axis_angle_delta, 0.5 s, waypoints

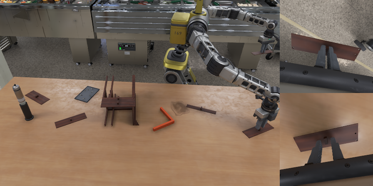R 447 -545 31, 0 0 -100, 78 63 0, 24. L 568 286 72, 0 0 -100, -87 -49 0, 7. Base. Camera 67 -1497 888, -22 76 -61, 96 26 -1

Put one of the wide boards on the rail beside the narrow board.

right position: -0.1 0.0 -1.4
left position: 0.0 0.0 0.0; gripper: 0.0
base: 0.0 0.0 0.0
